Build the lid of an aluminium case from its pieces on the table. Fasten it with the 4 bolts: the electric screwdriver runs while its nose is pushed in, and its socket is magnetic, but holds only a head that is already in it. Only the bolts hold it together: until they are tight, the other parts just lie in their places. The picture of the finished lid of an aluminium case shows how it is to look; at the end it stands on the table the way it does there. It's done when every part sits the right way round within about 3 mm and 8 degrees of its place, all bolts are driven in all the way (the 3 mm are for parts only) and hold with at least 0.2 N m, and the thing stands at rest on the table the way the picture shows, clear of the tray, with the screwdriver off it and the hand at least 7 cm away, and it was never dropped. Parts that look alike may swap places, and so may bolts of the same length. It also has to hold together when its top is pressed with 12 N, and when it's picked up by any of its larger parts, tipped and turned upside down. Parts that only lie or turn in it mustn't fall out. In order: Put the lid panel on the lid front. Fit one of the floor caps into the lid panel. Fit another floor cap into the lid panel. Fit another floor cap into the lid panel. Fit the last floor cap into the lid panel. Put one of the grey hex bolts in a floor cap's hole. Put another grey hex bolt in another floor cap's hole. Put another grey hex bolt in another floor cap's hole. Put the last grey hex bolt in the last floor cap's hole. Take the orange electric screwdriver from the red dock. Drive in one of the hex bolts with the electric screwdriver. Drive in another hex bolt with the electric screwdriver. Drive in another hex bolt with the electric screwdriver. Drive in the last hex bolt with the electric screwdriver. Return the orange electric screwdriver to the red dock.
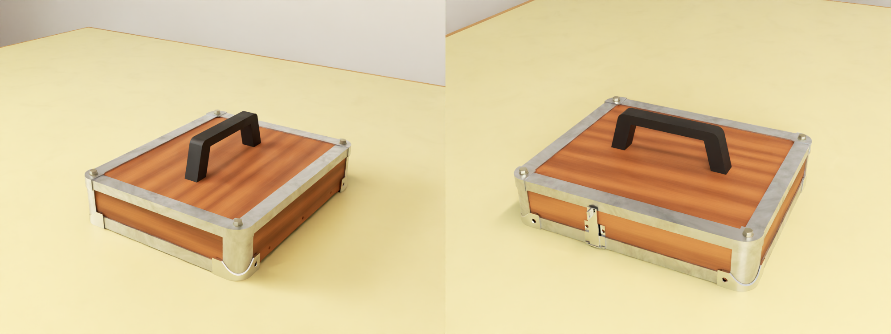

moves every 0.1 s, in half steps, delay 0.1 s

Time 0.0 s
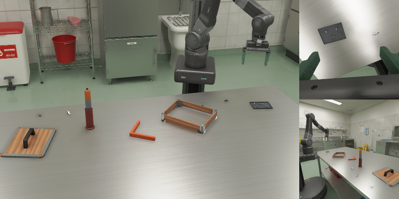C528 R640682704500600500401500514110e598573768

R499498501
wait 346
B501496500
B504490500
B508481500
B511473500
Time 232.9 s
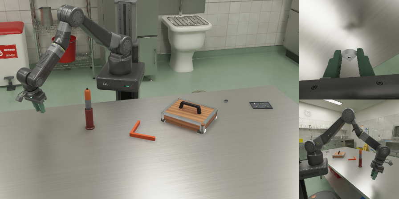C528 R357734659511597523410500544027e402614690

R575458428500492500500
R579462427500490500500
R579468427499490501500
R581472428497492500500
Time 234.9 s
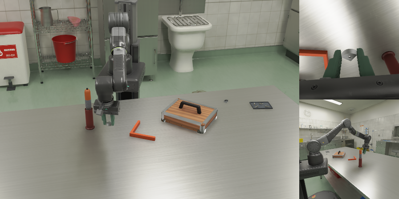C528 R457720605503597525401500512027e463618672

R608496492499490499500
R607498493500490497500
R603498499501492499500
R603500507501492499500
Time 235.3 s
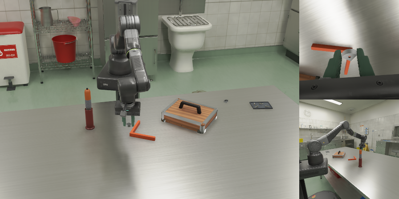C528 R480719603501597526400500504027e475622672

R603500516500490500500
R601502523499490499500
R602504527500490497500
R602506530501490499500
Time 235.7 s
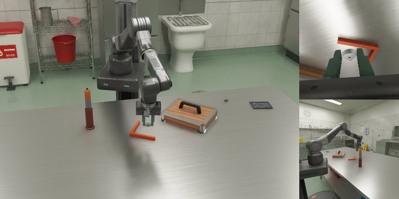C528 R502720607500597526400501497027e487623675

R606508532500490500500
R606508532500492500500
R603510534501492499500
R599514535501490499500
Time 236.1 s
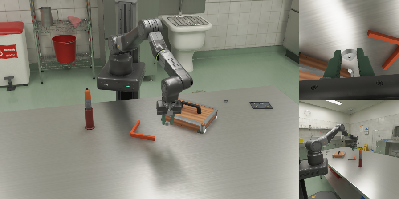C528 R525722613498596527400500490027e500627679

R598512538501490499500
R598512544501492499500
R596514548500492500500
R596514551500490500500
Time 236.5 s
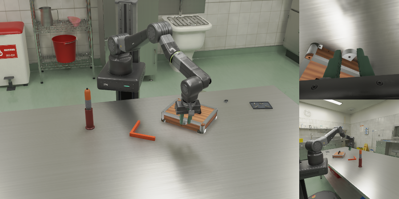C528 R546726622496596527401500484027e512632683

R591512551501490499500
R579512547501492499500
R560516537501494499500
R542516527499496499500
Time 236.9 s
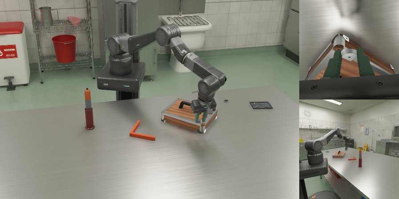C528 R564729631494596528403501477027e522638688

R520512514499498499500
R507508507
R500504503
R499500501
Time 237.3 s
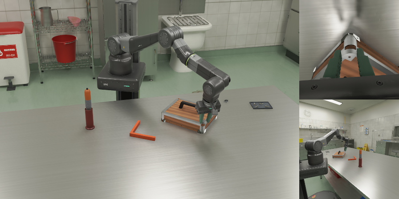C528 R567732633494596527403501476027e523639689

hold
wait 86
R499500501
R497500503500502500500
R497502503500506500500
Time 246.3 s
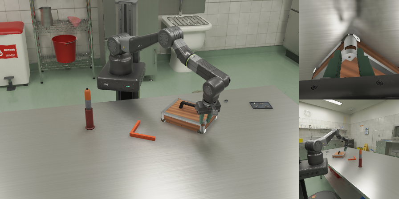C528 R567732633494596527403501477027e523640689

R496506501500508500500
R494510502499510499500
R494510505499512499500
R494508505499512499500
